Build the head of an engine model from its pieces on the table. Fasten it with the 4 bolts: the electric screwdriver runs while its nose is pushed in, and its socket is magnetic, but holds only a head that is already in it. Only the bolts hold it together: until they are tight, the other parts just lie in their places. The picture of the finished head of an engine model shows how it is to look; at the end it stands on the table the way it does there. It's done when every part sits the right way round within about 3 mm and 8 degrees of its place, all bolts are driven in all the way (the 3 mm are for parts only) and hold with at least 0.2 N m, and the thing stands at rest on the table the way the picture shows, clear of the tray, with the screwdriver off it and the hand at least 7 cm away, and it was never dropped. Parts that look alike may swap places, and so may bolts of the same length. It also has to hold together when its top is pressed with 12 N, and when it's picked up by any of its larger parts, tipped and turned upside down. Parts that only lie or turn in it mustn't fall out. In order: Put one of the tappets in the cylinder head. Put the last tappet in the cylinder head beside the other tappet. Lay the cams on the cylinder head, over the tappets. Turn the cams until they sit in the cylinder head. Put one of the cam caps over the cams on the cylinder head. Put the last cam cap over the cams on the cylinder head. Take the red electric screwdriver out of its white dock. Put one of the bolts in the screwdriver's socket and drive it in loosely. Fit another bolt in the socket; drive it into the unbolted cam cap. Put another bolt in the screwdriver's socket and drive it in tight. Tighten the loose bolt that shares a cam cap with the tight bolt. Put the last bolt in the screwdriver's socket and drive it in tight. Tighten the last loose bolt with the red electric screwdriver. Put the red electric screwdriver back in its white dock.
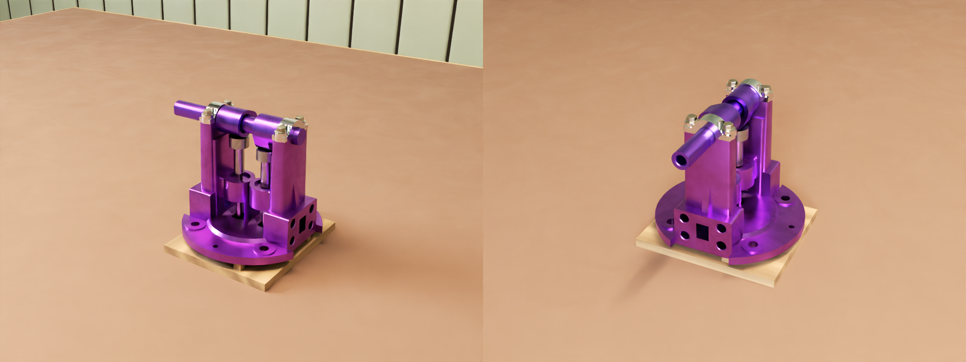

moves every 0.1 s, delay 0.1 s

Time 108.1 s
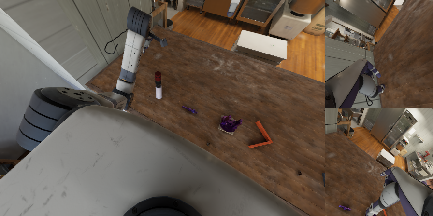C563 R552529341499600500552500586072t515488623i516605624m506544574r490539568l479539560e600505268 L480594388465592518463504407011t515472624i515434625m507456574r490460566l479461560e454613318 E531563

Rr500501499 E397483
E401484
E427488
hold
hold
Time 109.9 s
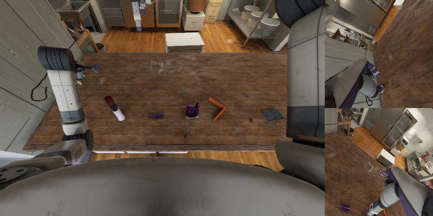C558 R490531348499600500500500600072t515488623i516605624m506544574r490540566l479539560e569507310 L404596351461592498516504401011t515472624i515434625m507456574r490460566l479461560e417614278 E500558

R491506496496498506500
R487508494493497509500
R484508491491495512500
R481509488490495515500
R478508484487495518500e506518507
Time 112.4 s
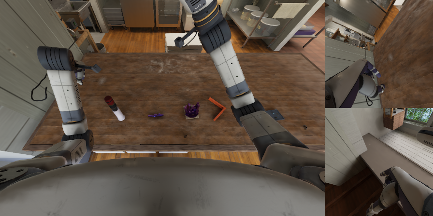C558 R509496344465425557443470424071t515488623i516606624m506544574r490540566l479539560e591593301 L404596351461592498516504401011t515472624i515434625m507456574r490460566l479461560e417614278 E500558

R538551528443470520500
R533557519444470521500
R528561511445470521500
R525563502447472521500e513524453
R524563496451477519500
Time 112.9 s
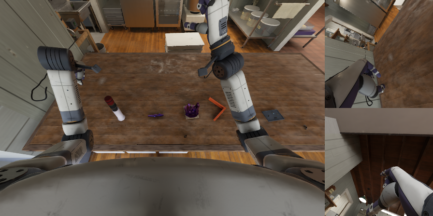C558 R529530358435493576503400494071t515488623i516606624m506544574r490540566l479539560e599610280 L404596351461592498516504401011t515472624i515434625m507456574r490460566l479461560e417614278 E500558

R524563491455482515500
R526562488459488510500e513512452
R528560486464493505500e511509453
R530557485469498501500
R532554484473501497500e515498458
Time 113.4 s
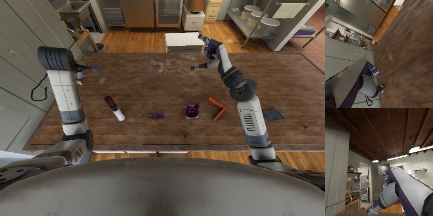C558 R542564351417526549517427566071t515488623i516606624m506544574r490540566l479539560e606618253 L404596351461592498516504401011t515472624i515434625m507456574r490460566l479461560e417614278 E500558

R534553482475502495500e515495460
R533548481477502494500e514492463
R532545480478503492500e514489466
R529539478480503492500e513488470
R527534477482503493500
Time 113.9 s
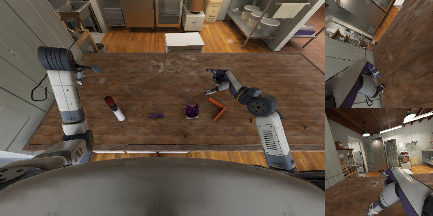C558 R560592340423553535515461591071t515488623i516606624m506544574r490540566l479539560e613615232 L404596351461592498516504401011t515472624i515434625m507456574r490460566l479461560e417614278 E500558

R525530477484502494500e511488476
R522526478485502494500
R520522479486502494500
R518518480488501495500e507488485
R514514482489501496500
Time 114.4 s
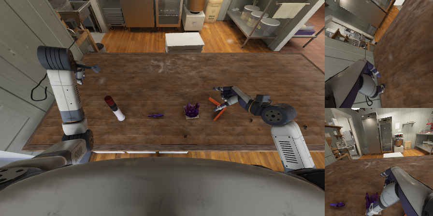C558 R571606328430568523517485597071t515488623i516606624m506544574r490540566l479539560e619608219 L404596351461592498516504401011t515472624i515434625m507456574r490460566l479461560e417614279 E500558

R512511485491501496500
R509509489493501497500
R507507491495500498500
R505504494497500498500
R503502497498500499500
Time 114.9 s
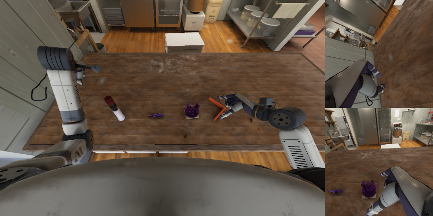C558 R578612320434574513518499598071t515488623i516606624m506544574r490540566l479539560e621604213 L404596351461592498516504401011t515472624i515434625m507456574r490460566l479461560e417614278 E500558

hold
hold
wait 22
Rt500503501i500497501
R497503503500501500500t500512501i500489501
R493507508500502499500i500489501
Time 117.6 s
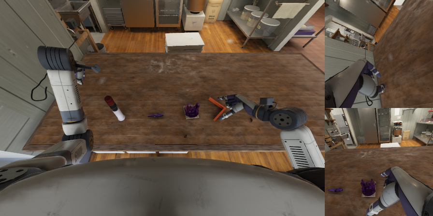C558 R578612320435575512518500598071t515488623i516605624m506544574r490540566l479539560e622603213 L404596351461592498516504401011t515472624i515434625m507456574r490460566l479461560e417614278 E500558

R486514511500504499500t500513500i500486500
R478522510500506500500t500511500i500487500
R472527501500507500500t500513500i500486500
R470528490500508499500t500514500i500487500
R470529480500508499500t500512500i500488500
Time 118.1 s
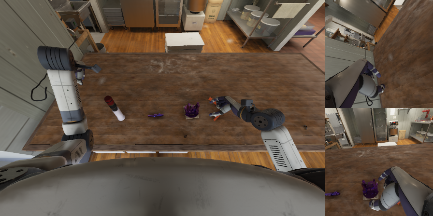C558 R571620324436575516524500597044t515506624i516586625m506544574r490540566l479539560e615610215 L404596351461592497516504401011t515472624i515434625m507456574r490460566l479461560e417614278 E500558

R472528474500508500500t500510500i500488500
R475529470500508500500t500509500i500489500
R477529469500507500500t500509500i500489500
R479529467500507500500t500510500i500490500
R481529466500507500500t500503500i500495500
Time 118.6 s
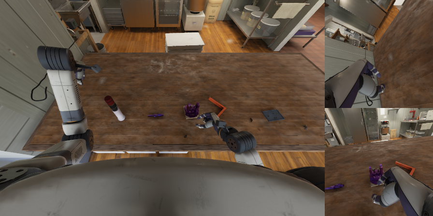C558 R555637310440576526539500592016t515524624i516566625m506543574r490540566l479539560e592616195 L404596351461592498516504401011t515472624i515434625m507456574r490460566l479461560e417614279 E500558

R483528468500507501500t500504500i500495500e465481461
R485527472500506501500t500504500i500495500e480480470
R489524482500504500500e493486483
R492519492500502500500t500505500i501495500e500494495
R495514498t500505500i501495500e503500501
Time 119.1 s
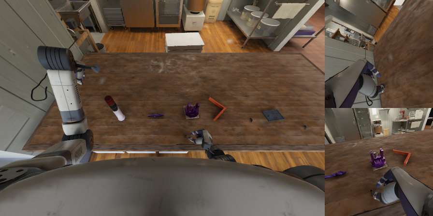C558 R547651296443575533550500587003t515532625i516557626m506544574r490540566l479539560e577608177 L404596351461592498516504401011t515472624i515434625m507456574r490460566l479461560e418614279 E500558

R497509500t500505500i501495500e504502502
R499504501t499505500
R499501500t500505500
Rt500505500
R500500500t500504499i500496499
